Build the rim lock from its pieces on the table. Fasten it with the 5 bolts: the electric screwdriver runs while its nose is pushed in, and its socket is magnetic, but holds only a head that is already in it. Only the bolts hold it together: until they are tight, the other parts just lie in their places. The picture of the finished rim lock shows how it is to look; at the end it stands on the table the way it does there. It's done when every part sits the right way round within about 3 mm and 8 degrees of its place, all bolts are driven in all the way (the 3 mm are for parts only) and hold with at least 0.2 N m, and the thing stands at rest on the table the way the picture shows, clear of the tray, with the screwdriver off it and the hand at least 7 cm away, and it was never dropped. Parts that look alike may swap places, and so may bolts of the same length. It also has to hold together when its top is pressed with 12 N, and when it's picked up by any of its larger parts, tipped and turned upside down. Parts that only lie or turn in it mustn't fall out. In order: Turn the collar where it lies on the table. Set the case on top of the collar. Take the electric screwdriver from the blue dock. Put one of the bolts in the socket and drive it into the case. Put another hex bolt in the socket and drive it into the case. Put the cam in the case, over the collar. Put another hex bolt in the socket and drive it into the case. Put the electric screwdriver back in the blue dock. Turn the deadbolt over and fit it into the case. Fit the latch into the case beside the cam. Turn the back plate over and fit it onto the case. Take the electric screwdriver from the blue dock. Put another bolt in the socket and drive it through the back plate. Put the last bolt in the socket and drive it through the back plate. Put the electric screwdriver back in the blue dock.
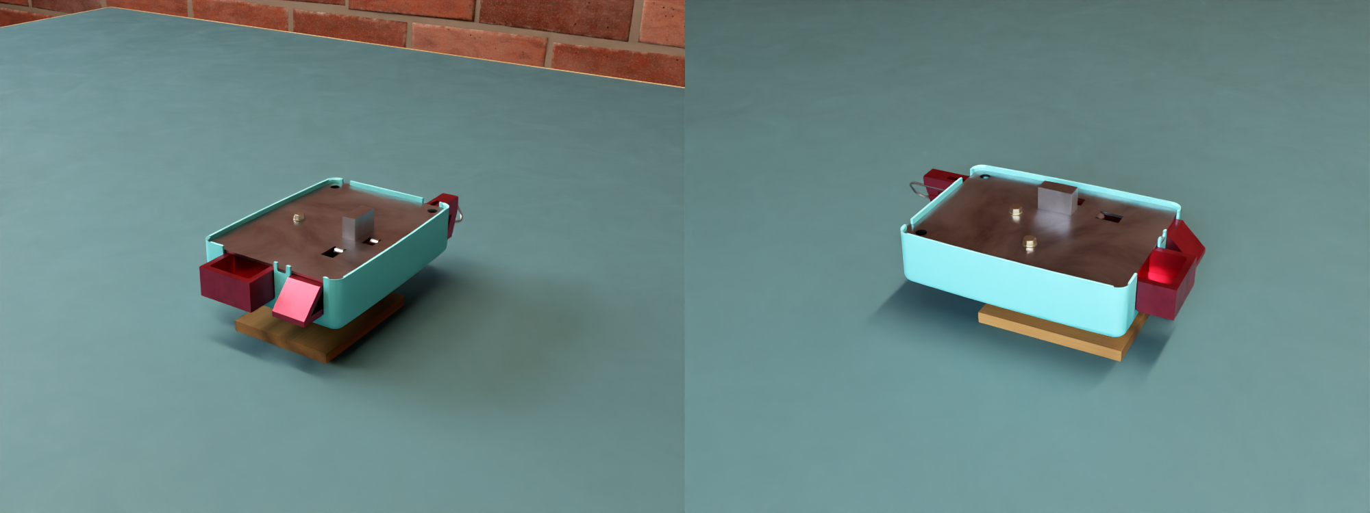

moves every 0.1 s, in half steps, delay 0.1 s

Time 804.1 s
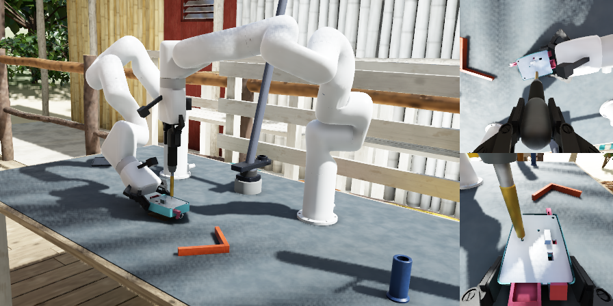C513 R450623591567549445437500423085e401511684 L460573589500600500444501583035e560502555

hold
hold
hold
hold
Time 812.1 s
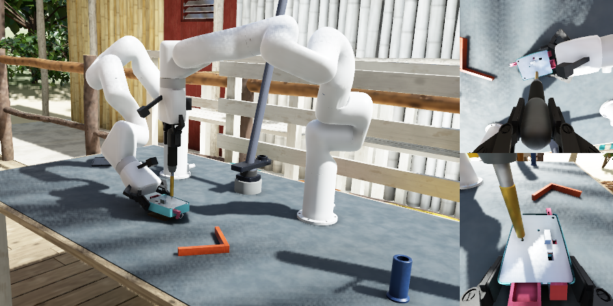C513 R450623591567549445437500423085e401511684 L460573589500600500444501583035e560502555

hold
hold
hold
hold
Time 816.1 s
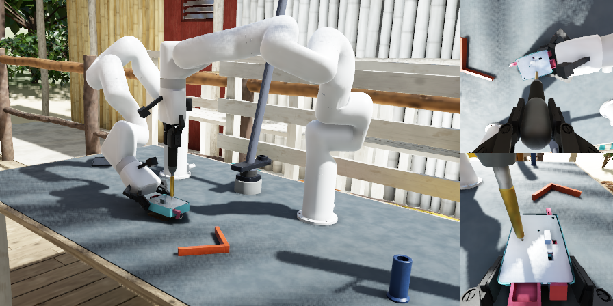C513 R450623591567549445437500423085e401511684 L460574589500600499444501583035e560502555

L500506500
L499506499
L499504499
L500502500
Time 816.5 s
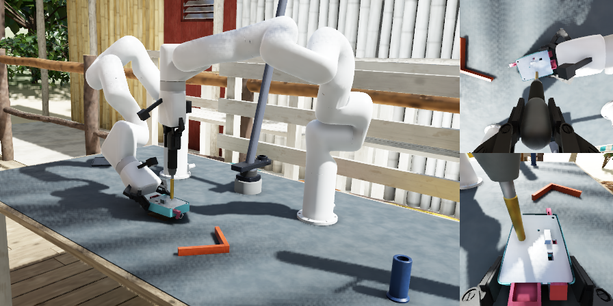C513 R450623591567549445437500423085e401511684 L460575589501600499444501583035e559502555

L500498500
hold
hold
hold
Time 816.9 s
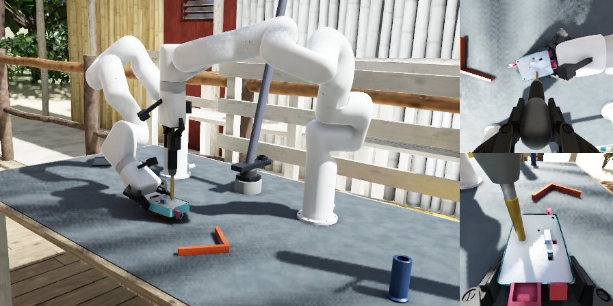C513 R450623591567549445437500423085e401511684 L460575589501600499444501583035e559502555

hold
hold
hold
hold
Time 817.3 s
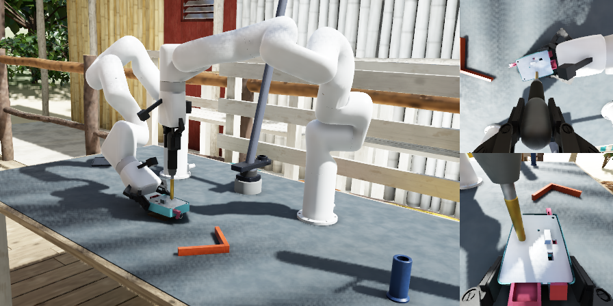C513 R450623591567549445437500423085e401511684 L460575589501600499444501583035e559502555

hold
hold
hold
hold
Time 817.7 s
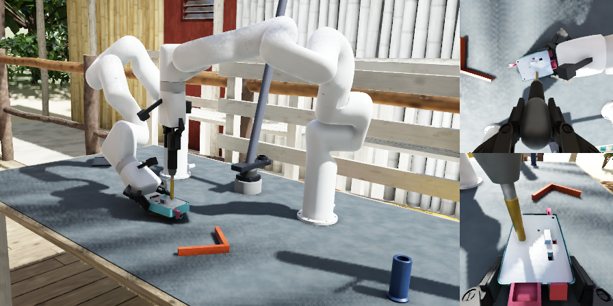C513 R450623591567549445437500423085e401511684 L460575589501600499444501583035e559502555

hold
hold
hold
hold
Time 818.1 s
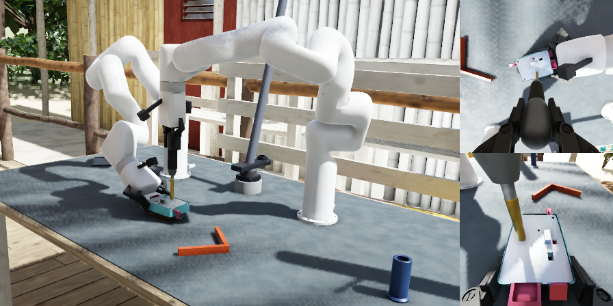C513 R450623591567549445437500423085e401511684 L460575589501600499444501583035e559502555

hold
hold
hold
hold
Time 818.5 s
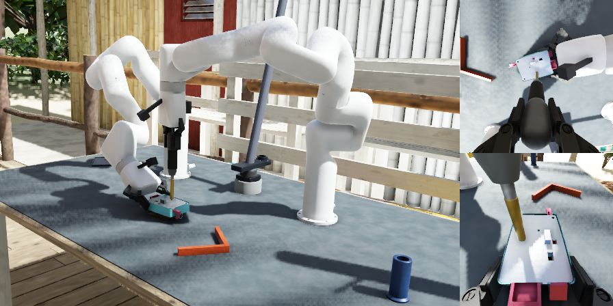C513 R450623591567549445437500423085e401511684 L460575589501600499444501583035e559502555

hold
hold
hold
hold
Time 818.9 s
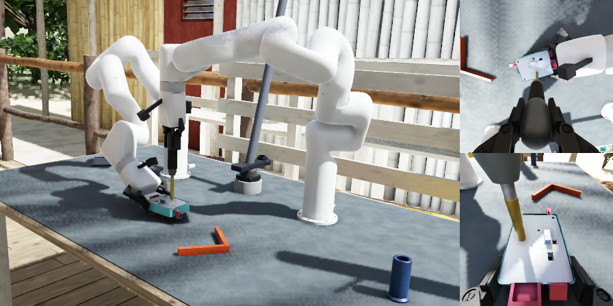C513 R450623591567549445437500423085e401511684 L460575589501600499444501583035e559502555

hold
hold
hold
hold
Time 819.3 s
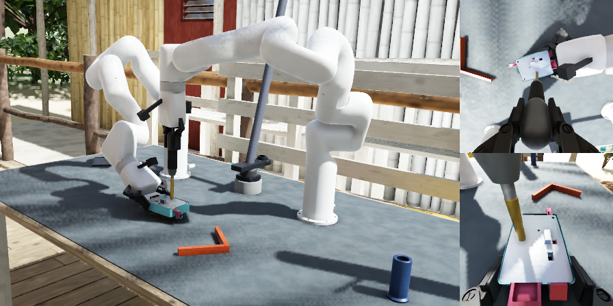C513 R450623591567549445437500423085e401511684 L460575589501600499444501583035e559502555

hold
hold
hold
hold
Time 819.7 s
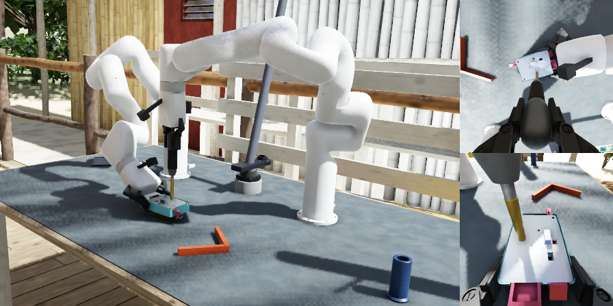C513 R450623591567549445437500423085e401511684 L460575589501600499444501583035e559502555

hold
hold
hold
hold
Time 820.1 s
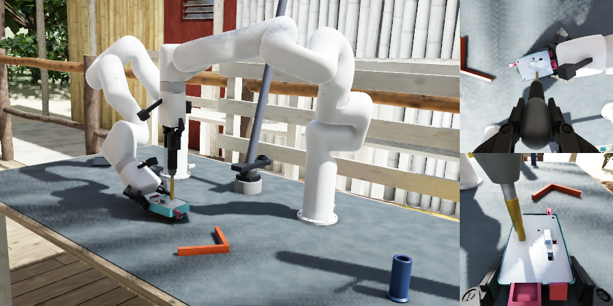C513 R450623591567549445437500423085e401511684 L460575589501600499444501583035e559502555

hold
hold
hold
hold
